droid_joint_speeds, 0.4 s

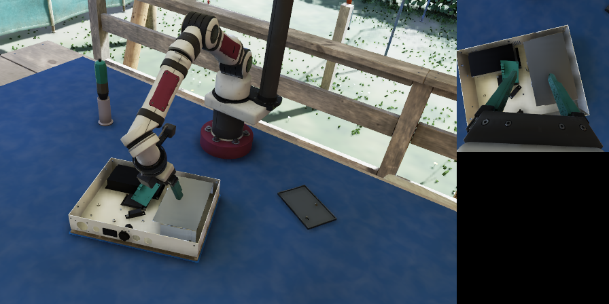R joints -10 52 75 -32 98 -23, 378 59 98, -46 -12 -88, -9 99 -9, 68. Camera 969 546 768, -71 -39 -58, -54 84 9

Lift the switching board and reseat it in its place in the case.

[0.17, 0.16, -0.26, -0.35, 0.21, -0.22, 0.15]
